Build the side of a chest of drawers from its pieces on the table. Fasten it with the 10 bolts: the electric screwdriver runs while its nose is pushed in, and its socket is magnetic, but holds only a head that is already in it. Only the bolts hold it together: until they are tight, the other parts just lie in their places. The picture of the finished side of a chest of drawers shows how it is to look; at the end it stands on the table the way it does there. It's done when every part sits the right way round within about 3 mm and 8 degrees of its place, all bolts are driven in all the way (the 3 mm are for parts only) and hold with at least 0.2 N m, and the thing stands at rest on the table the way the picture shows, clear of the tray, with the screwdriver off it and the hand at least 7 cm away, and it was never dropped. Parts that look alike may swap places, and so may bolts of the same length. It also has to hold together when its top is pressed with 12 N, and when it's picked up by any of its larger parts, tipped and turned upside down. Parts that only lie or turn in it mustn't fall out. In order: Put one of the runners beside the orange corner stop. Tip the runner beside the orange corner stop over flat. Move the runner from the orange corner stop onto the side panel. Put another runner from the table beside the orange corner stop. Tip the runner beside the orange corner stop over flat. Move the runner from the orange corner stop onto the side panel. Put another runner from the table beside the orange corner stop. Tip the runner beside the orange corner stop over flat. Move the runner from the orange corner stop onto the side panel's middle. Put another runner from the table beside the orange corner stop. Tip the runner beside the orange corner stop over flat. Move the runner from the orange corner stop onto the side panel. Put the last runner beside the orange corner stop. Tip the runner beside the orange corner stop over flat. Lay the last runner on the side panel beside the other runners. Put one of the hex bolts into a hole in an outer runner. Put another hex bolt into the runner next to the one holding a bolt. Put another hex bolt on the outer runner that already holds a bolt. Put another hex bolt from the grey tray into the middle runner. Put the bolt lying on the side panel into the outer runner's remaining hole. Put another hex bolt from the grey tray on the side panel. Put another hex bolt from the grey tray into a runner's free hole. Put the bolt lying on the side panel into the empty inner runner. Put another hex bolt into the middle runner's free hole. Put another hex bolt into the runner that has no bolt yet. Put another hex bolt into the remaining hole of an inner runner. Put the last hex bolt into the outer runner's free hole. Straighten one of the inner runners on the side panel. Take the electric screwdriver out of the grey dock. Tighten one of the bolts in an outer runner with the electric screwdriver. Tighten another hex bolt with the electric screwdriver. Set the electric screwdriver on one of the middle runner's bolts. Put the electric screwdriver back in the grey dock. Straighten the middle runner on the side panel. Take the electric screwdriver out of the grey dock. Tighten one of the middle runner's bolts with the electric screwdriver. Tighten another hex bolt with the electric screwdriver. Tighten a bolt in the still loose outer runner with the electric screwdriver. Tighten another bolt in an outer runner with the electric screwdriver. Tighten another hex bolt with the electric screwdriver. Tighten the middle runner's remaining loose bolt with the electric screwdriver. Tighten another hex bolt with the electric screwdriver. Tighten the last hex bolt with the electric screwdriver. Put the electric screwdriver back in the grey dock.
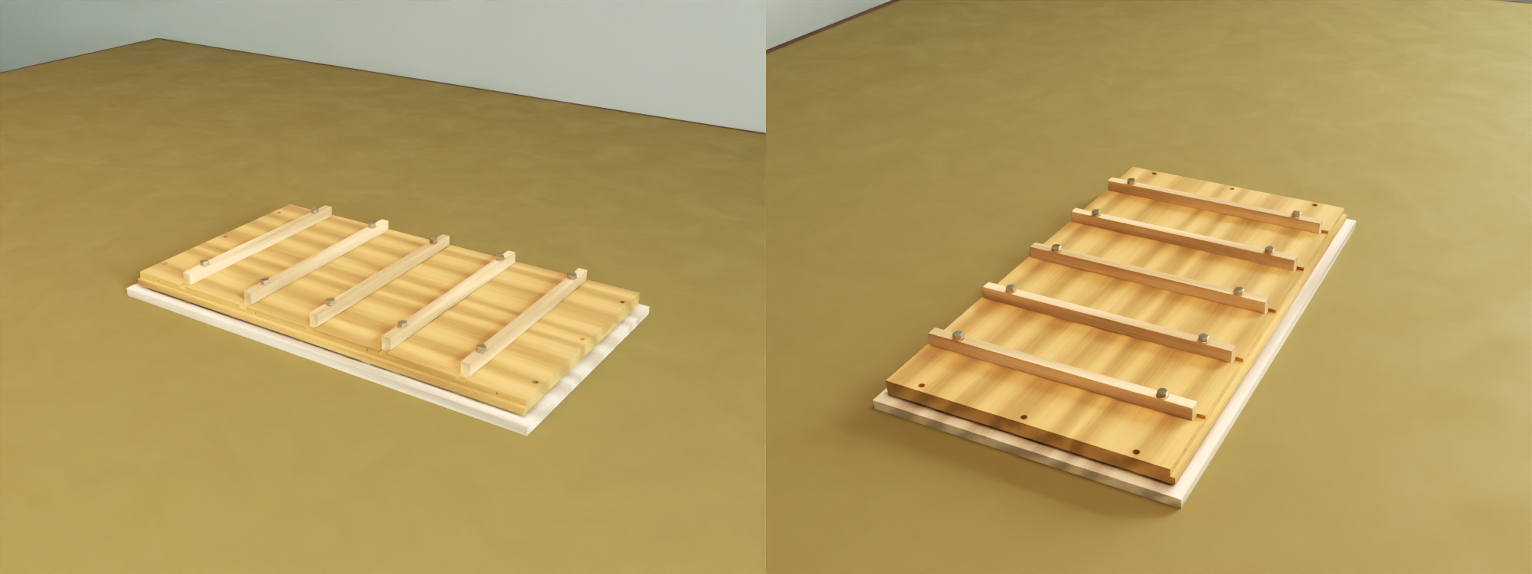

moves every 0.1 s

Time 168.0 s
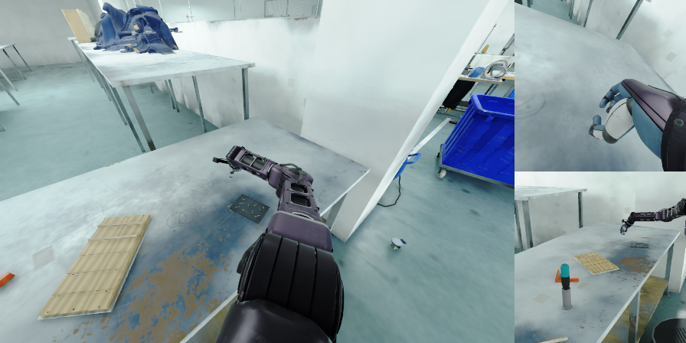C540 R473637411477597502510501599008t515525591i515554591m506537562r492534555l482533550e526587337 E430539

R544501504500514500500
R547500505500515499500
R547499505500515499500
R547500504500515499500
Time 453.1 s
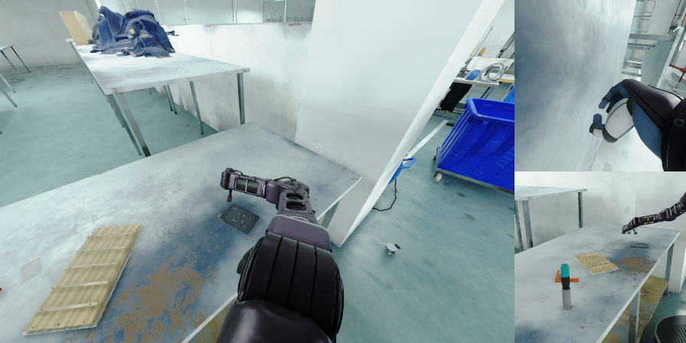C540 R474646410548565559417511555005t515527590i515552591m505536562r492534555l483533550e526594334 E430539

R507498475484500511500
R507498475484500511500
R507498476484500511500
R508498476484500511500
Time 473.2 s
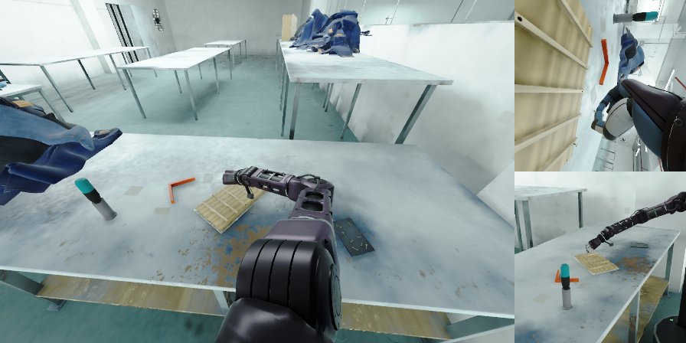C540 R470643404496569573400498496000t515532591i516543592m505536560r492534553l482533548e540590331 E430539

R495501517515493497500
R495502516515493497500
R496503514513494497500
R497503512511496497500
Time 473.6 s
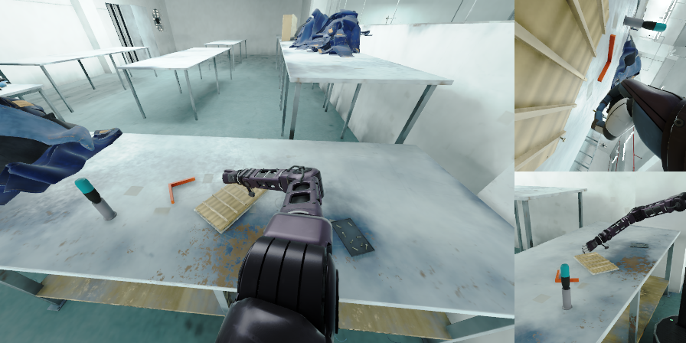C540 R467644413491551586401505486000t515533591i516543592m505536560r492534553l482533548e533585336 E430539

R498504508508497498500
R499506503505498499500
R500503501
hold
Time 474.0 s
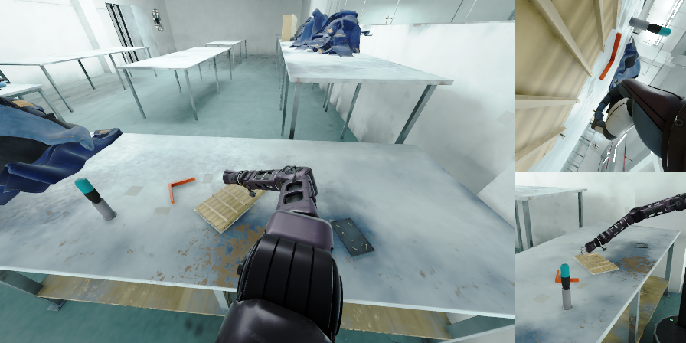C540 R467645415489545589401507484000t515533591i516543592m505536560r492534553l482533548e529585337 E430539

hold
hold
hold
hold
hold
hold
hold
hold
R499499498
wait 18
R500501498
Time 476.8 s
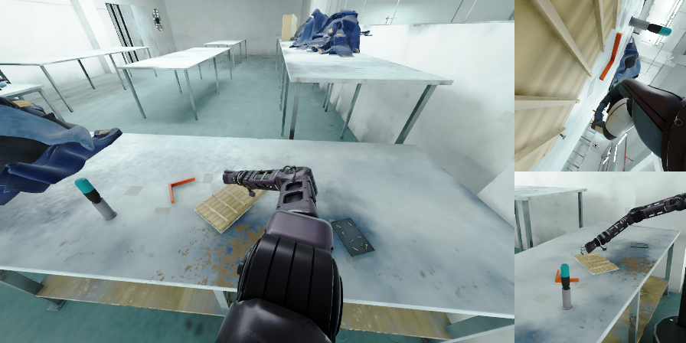C540 R467645415490545588401507485000t515533591i516543592m505536560r492534553l482533548e528585337 E430539

R499505498501500499500
R499508498502500498500
R499511497502500497500
R499511497502500498500
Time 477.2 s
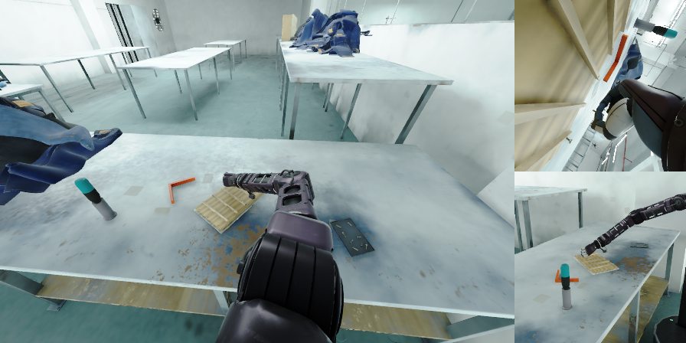C540 R467649415491544589402510485000t515533591i516543592m505536560r492534553l482533548e527588336 E430539

R499509498502500498500
R499507498
R500504498
R501503498
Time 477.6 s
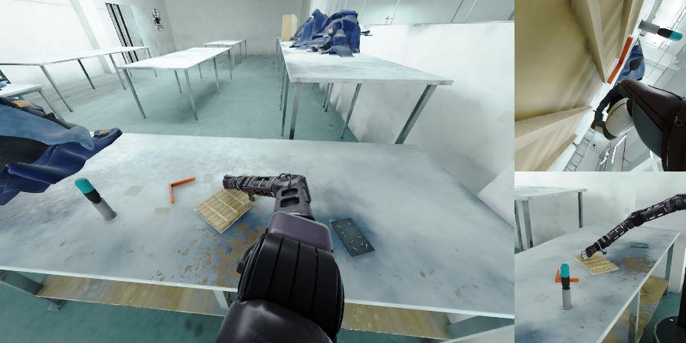C540 R467652415491543590402512485000t515533591i516543592m505536560r492534553l482533548e525591335 E430539

hold
hold
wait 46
R501499498
hold
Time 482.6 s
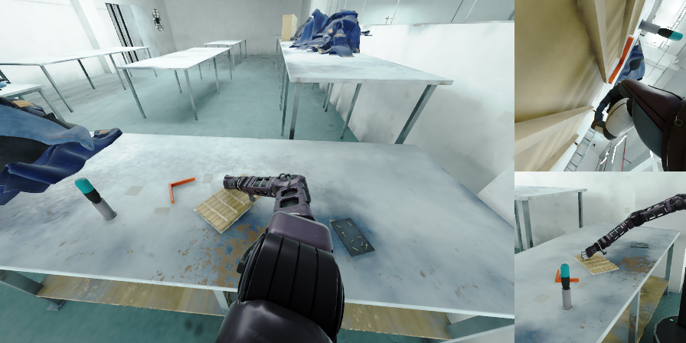C540 R467653415491543590402512485000t515533591i516543592m505536560r492534553l482533548e525591335 E430539

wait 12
R500500498
R501502497
R501503497
hold
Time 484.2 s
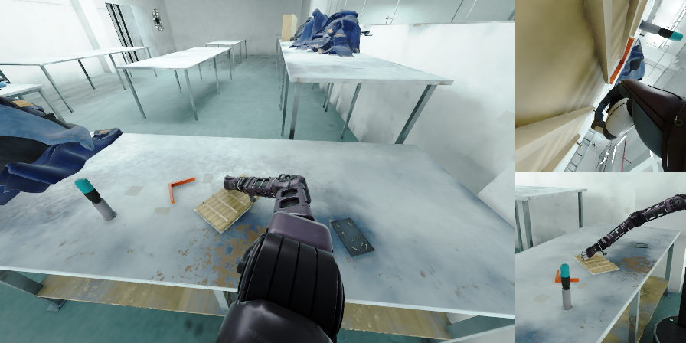C540 R468653415491543590402512485000t515533591i516543592m505536560r492534553l482533548e525592335 E430539

hold
hold
hold
hold
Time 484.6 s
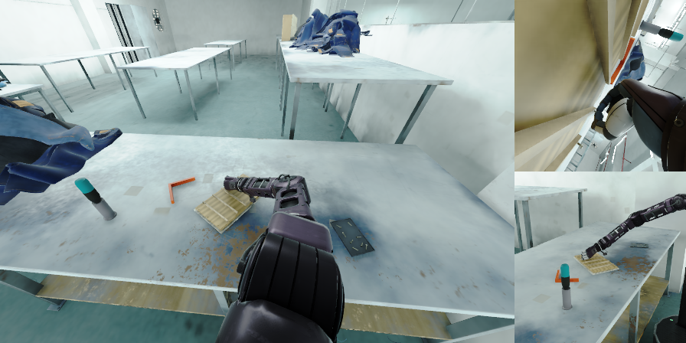C540 R468654415491543590402512485000t515532591i516543592m505536560r492534553l482533549e525592335 E430539

hold
hold
hold
hold
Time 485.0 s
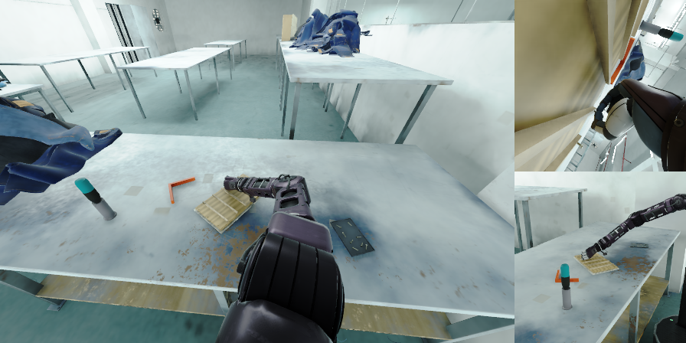C540 R468654415491543590402512485000t515532591i516543591m505536560r492534553l482533549e525592335 E430539

hold
hold
hold
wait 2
Rt500501500
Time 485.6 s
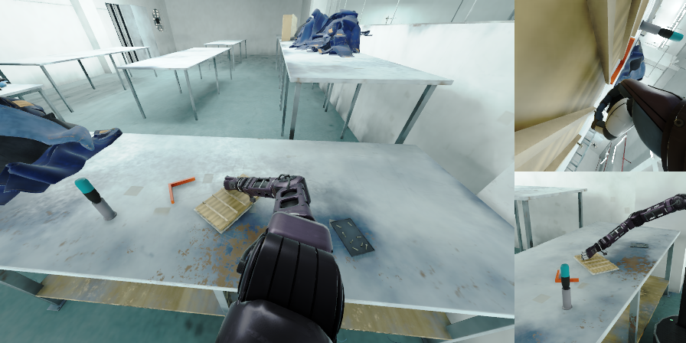C540 R468654415491543590402512485000t515532591i516543591m505536560r492534553l482533549e525592335 E430539

Rt500498500i500502500
Rt500495500i499504500
Rt500492500i499510500
Rt500496500m500500501r500500501l500500501
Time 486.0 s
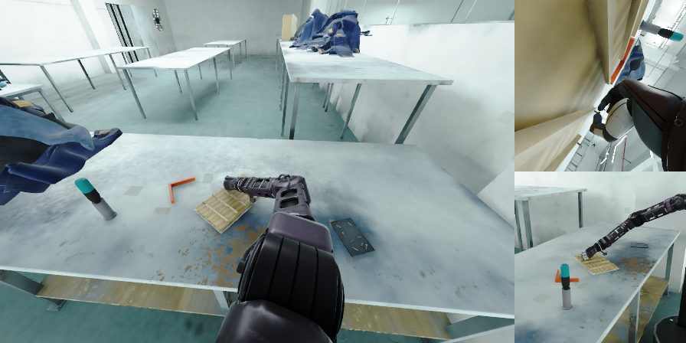C540 R468654415491543590402512485001t515528591i515547591m505536560r492534553l482533549e525592335 E430539

Rt500498500m500500502r500500502
hold
R500498498
R500497498
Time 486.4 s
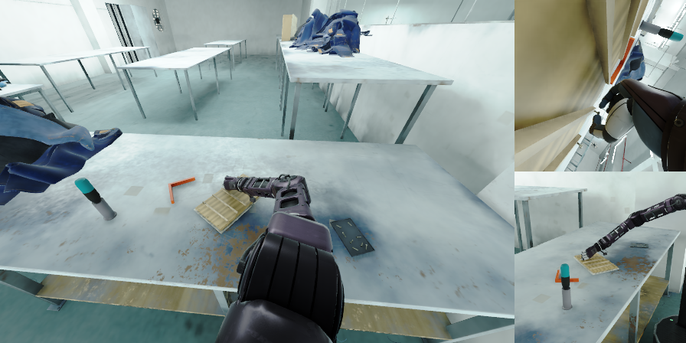C540 R468654415491543590402512485006t515526591i515553591m505536562r492534555l482533549e525592335 E430539

R500497497
R500497495
R500496493
R500495492
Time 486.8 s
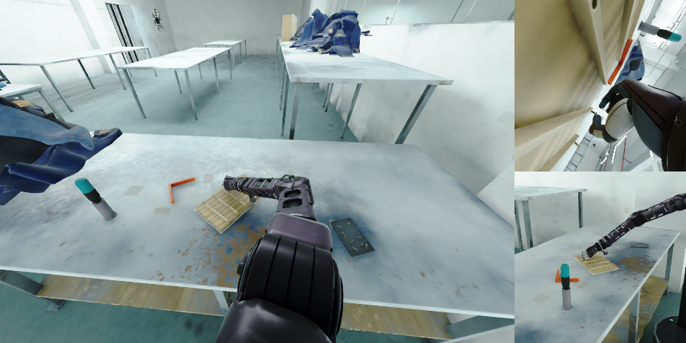C540 R468652413491543590402512485006t515526591i515553591m505536562r492534555l482533549e527592334 E430539

R500492493
R500488494
R500485495
R500486497
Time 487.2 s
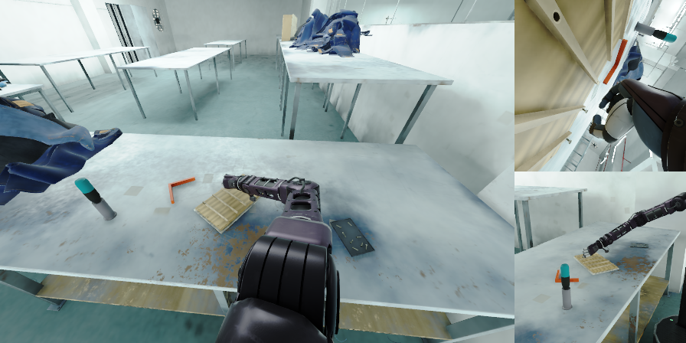C540 R468648412491543590402512485006t515526591i515553591m505536562r492534555l482533549e532593332 E430539

R499489499
R499494499
hold
hold
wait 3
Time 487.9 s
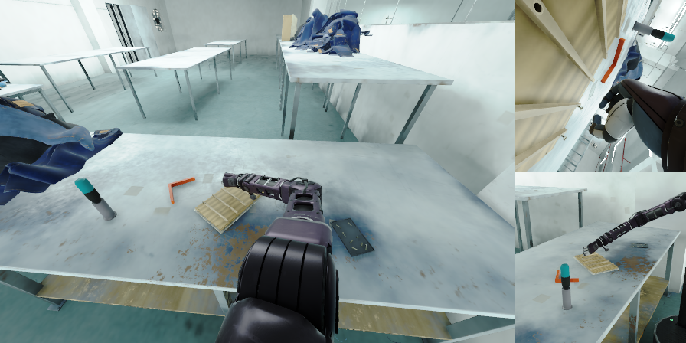C540 R468646412491543590402512485006t515526591i515553591m505536562r492534555l482533549e533593332 E430539

hold
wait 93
R504498495499502502500
R511497491497505504500
R520498488496508507500e517529473
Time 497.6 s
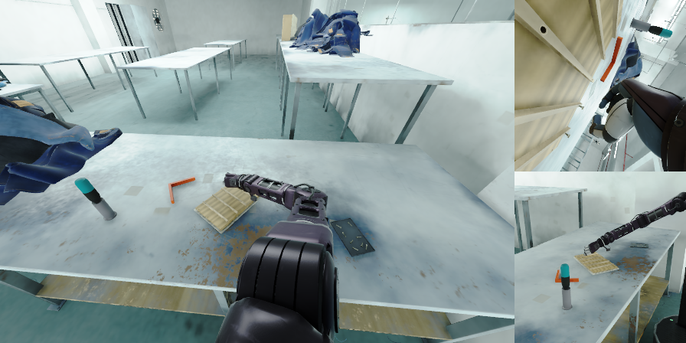C540 R471645410494545589401508489006t515526591i515553591m505536562r492534555l482533549e536597328 E430539

R525499486495510509500
R530500483494512510500
R533499481494514510500
R534499481494515511500
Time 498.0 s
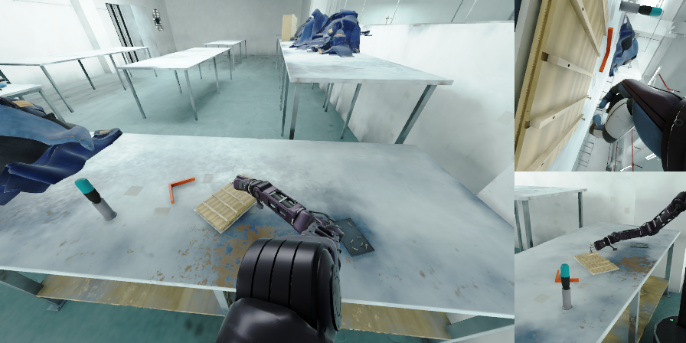C540 R484646403502553585400493507006t515526591i515553591m505536562r492534555l482533549e543610313 E430539

R534499482493515511500
R534499482493515511500
R534500481493515511500
R534500480493515511500
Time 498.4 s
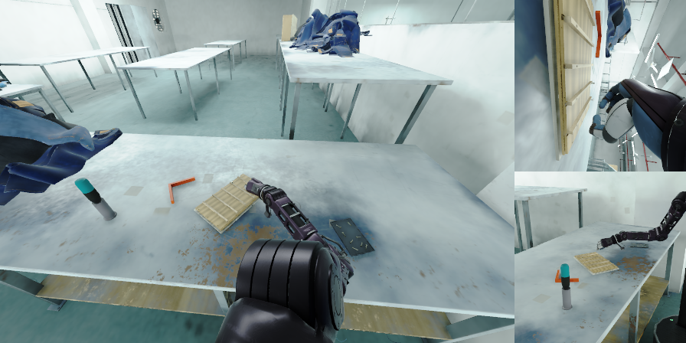C540 R499646395510562577407479529006t515526591i515553591m505536562r492534555l482533549e546619298 E430539

R533499480494514511500e499515467
R533498481494514511500
R534498482493515511500
R534498483493515511500
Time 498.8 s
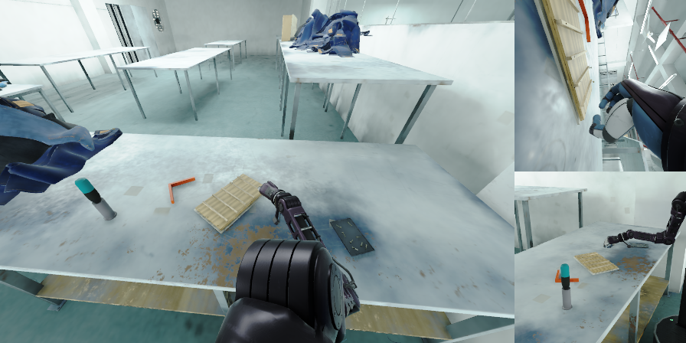C540 R514645388514572568419468550006t515526591i515553591m505536562r492534555l482533549e546624285 E430539

R533499483493514511500
R532499484493514511500
R533498484493514511500
R534499483493514511500
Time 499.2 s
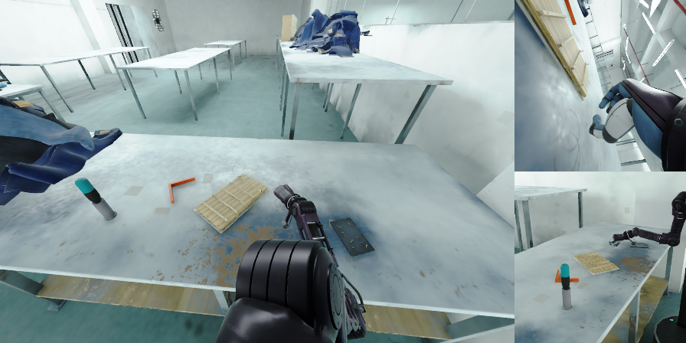C540 R526645381514580559435463566006t515526591i515553591m505536562r492534555l482533549e546625276 E430539

R535501481493515511500e498503482
R535502481493515511500
R536502481493514511500
R535501482493514511500
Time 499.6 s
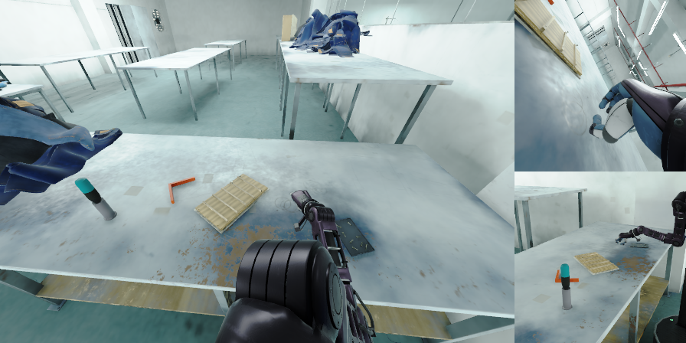C540 R542646373511587547457461581006t515526591i515553591m505536562r492534555l482533549e547626268 E430539

R534500484493514511500e501499492
R534498485493515511500
R533497484493515511500
R534497483493514511500
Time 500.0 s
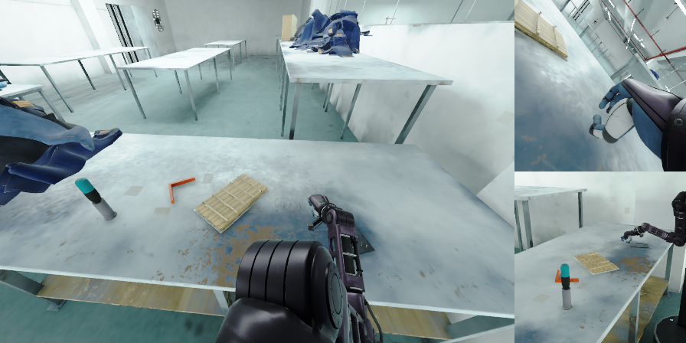C540 R556646366505593536481465592006t515526591i515553591m505536562r492534555l482533549e548625265 E430539

R535499483493514511500
R536500483492514511500
R535499483492514511500
R535498482493514510500e509494499
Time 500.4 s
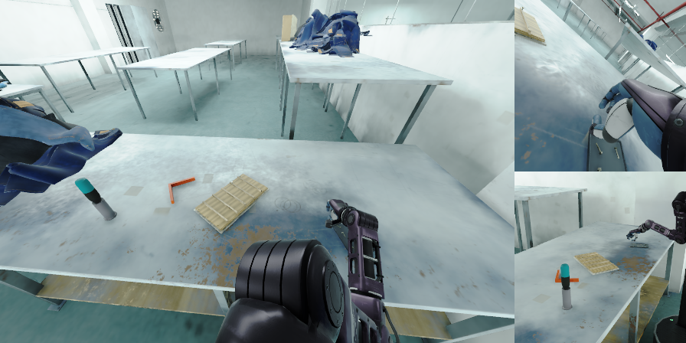C540 R573646358494597525508476597006t515526591i515553591m505536562r492534555l482533549e553622263 E430539

R534499481493514510500
R531501483494513510500
R527504487494511509500
R521508490495509507500
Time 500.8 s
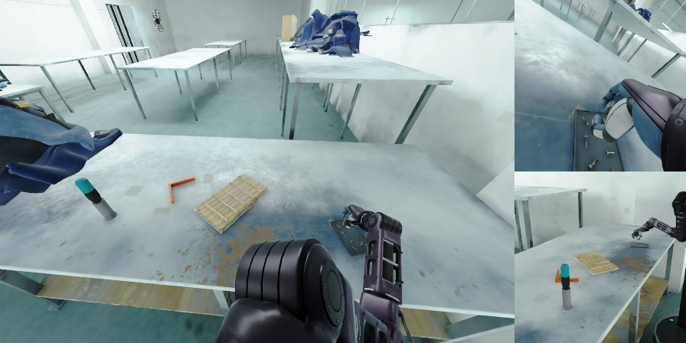C540 R586647352484597518528487595006t515526591i515553591m505536562r492534555l482533549e556619263 E430539

R514512491497507504500
R507514494498504502500
R502516497
R500515500
